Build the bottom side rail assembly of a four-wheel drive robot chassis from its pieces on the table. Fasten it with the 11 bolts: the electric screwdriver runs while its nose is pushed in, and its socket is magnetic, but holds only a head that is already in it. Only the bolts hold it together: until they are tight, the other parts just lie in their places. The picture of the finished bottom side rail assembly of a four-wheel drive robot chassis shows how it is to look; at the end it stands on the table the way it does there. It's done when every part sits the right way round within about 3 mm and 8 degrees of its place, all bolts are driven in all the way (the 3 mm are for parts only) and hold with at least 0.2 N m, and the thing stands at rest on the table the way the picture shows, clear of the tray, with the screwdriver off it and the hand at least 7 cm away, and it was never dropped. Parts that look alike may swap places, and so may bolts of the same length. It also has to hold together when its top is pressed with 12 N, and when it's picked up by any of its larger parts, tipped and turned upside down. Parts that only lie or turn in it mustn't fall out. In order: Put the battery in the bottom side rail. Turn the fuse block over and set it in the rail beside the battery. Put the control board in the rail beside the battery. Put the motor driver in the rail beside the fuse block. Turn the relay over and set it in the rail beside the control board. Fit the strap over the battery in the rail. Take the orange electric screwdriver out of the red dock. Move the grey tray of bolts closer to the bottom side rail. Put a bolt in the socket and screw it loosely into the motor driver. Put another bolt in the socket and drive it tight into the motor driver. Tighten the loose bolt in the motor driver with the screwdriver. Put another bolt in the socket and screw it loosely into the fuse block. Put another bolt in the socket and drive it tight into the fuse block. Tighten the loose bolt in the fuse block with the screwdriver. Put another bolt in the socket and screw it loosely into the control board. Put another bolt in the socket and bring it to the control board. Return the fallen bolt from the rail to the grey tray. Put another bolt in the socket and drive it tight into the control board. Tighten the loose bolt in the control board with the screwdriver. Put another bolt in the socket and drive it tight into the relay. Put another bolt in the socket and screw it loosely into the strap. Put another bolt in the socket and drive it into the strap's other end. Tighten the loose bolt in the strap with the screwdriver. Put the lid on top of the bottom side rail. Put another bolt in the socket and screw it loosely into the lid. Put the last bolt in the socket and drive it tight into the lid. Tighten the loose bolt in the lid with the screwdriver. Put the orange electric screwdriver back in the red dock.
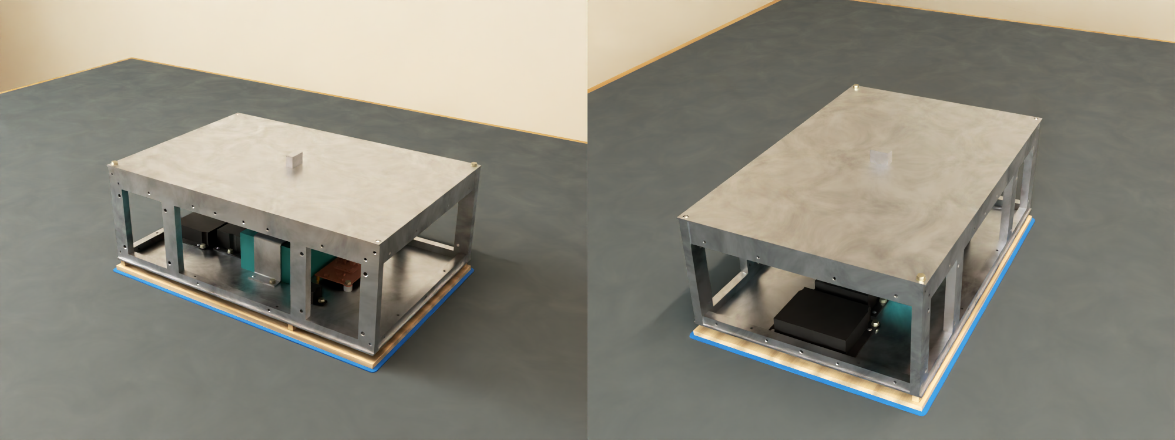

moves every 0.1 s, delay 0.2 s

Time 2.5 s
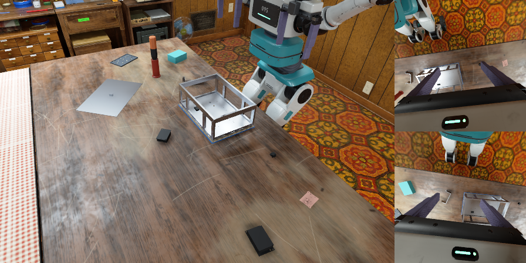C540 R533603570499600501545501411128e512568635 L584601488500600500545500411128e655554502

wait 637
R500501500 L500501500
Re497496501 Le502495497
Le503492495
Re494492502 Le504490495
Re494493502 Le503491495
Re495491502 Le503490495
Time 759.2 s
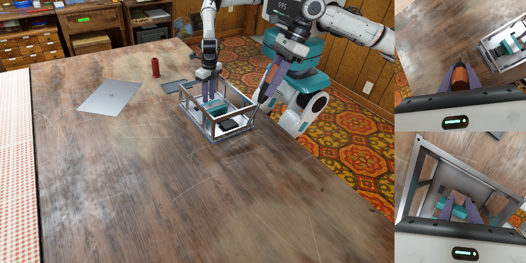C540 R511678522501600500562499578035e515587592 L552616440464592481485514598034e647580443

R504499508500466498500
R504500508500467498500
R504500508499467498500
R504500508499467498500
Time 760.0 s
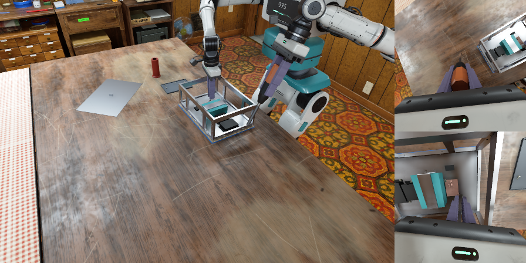C540 R515678529505600503462500592011e512588599 L552616440464592481485514598034e647580443

R501500502500492499500
R500500501500497500500
hold
hold
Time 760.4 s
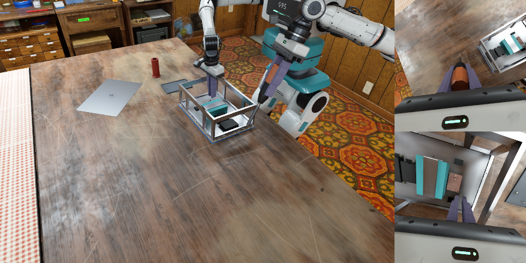C540 R516678531507600504443501582011e512589600 L552616440464592481485514598034e647580443

hold
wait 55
R500504500
R500508500
R500510500
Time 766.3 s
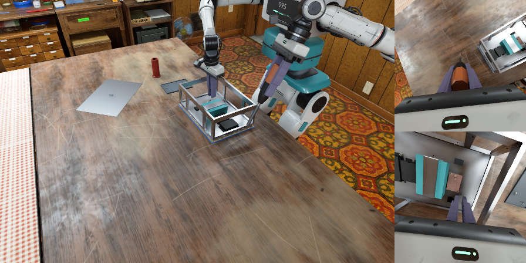C540 R516678531506600504443500582011e512589600 L552616440464592481485514598034e647580443

R500510500
R500508501
R500506501
R500505500
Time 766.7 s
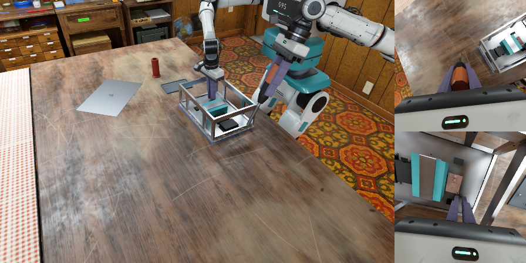C540 R516682531506600504443500582011e512591599 L552616440464592481485514598034e647580443

R500504499
R501502500
R500501500
hold
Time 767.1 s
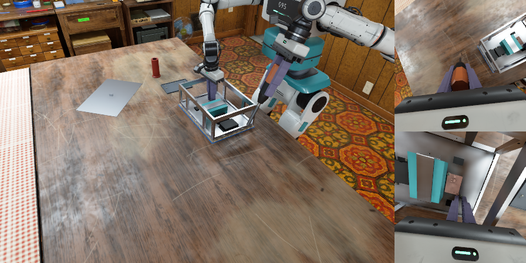C540 R516684531506600504443500582011e512592599 L552616440464592481485514598034e647580443

hold
hold
hold
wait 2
R500501500500500500497
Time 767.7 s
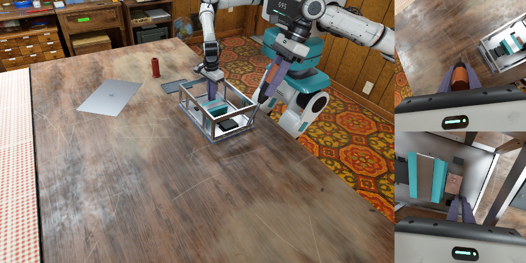C540 R516684531506600504443500582011e512592599 L552616440464592481485514598034e647580443

hold
hold
R500501501500500500497
hold
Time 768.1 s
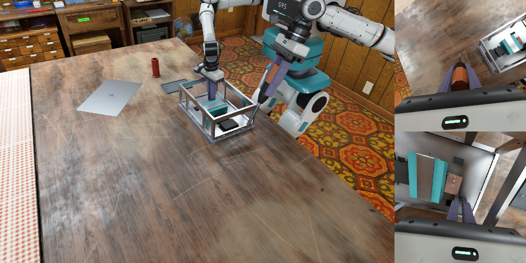C540 R516684531506600504443501582007e512592599 L552616440464592481485514598034e647580443

hold
R500501500500500500507
hold
hold
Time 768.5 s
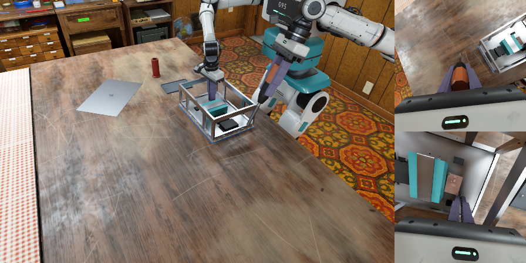C540 R516684531506600504443501582006e512592599 L552616440464592481485514598034e647580443

hold
hold
hold
hold
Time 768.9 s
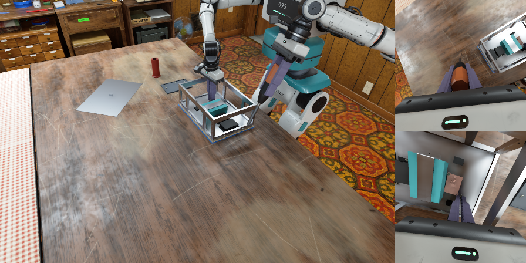C540 R516684531506600504443501582006e512592599 L552616440464592481485514598034e647580443

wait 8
R500500500
R500498500
R500495500
R500491500
R500488501
R500488501
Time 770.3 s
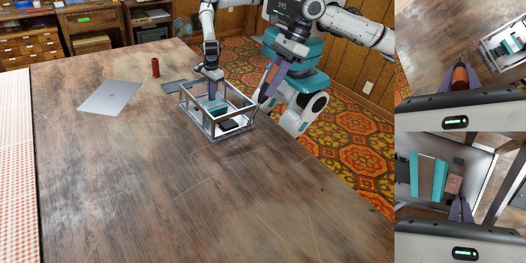C540 R516682531506600504443501582006e512591599 L552616440464592481485514598034e647580443

R500491500
R500495500
hold
hold
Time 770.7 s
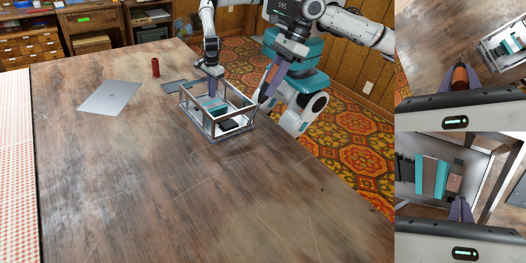C540 R516678531506600504443501582006e511589600 L552616440464592481485514598034e647580443

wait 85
R500498500
R500494500
R500486501
R500475501
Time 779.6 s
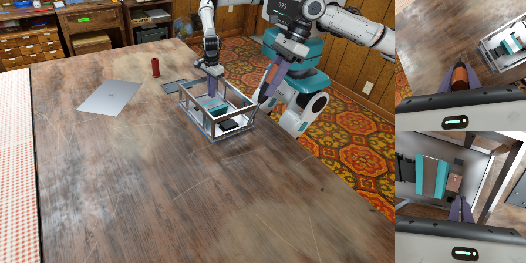C540 R516678531506600504443501582006e511589600 L552616440464592481485514598034e647580443

R499465501e500478504
R498458502
R492456506
R484459512
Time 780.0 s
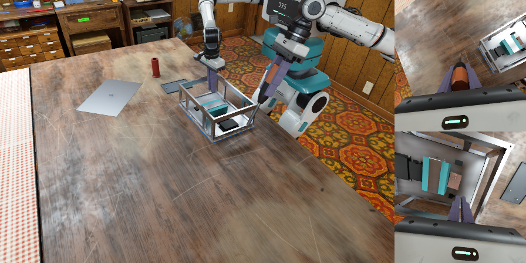C540 R515668531506600503443501582006e511583602 L552616440464592481485514598034e647580443

R475469518
R468481523
R464493526
R463504527
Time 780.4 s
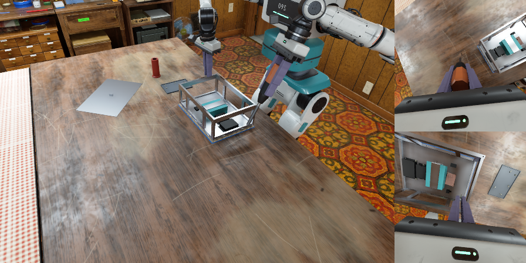C540 R507650537506600503443501582006e510574610 L552616440464592481485514598034e647581443

R464513527
R466519525
R469524523
R472529521
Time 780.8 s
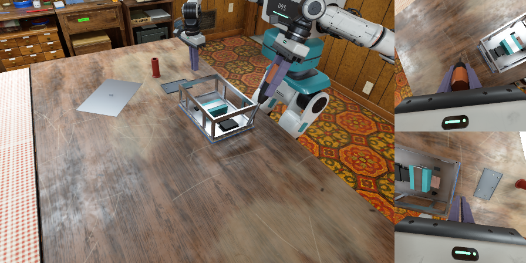C540 R491652549507600504443501582006e508578619 L552616440464592481485514598034e647581443

R473533521
R474535519
R476535517
R479534515
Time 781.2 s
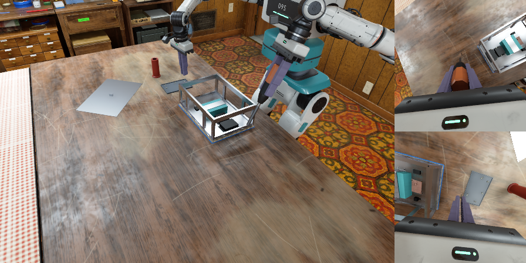C540 R480664557507600504443501582006e507583622 L552616440464592481485514598034e647581443

R484531511
R490527507
R495521503
R499515501
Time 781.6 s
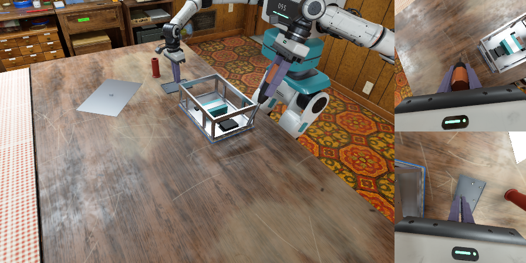C540 R471680564507600504443501582006e507593621 L552616440464592481485514598034e647581443

R500510500
R501507500
R500505500
R500502500
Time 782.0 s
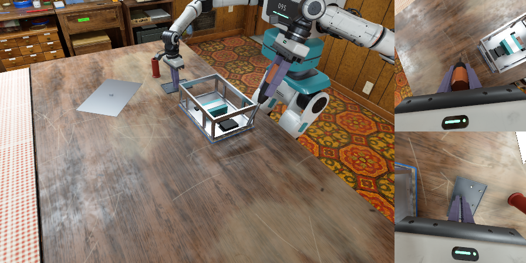C540 R470686565507600504443501582006e507596621 L552616440464592481485514598034e647581443

hold
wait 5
R500500500500500500514
R500500500500500500505
hold
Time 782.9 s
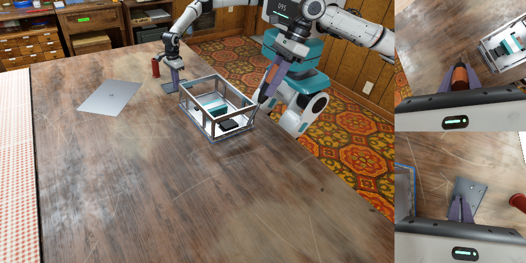C540 R470687564506600504443501582006e507596620 L552616440464592481485514598034e647581443

hold
hold
hold
hold
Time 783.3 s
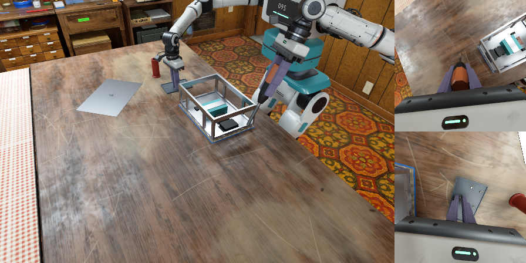C540 R470687564506600504443501582011e507596620 L552616440464592481485514598034e647581443

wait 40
R500499500
R501495500
R501489500e499490501
R500480500
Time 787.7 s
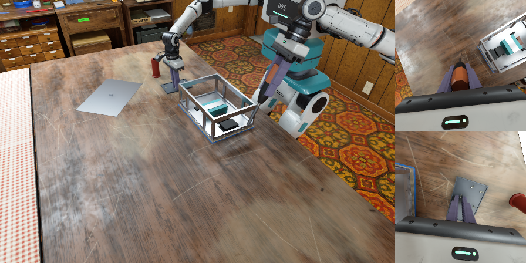C540 R470687564507600504443501582011e507596621 L552616440464592481485514598034e647581443

R501473498500503500506
R507467491500510500500
R512463485501516501515
R517463480501521501500
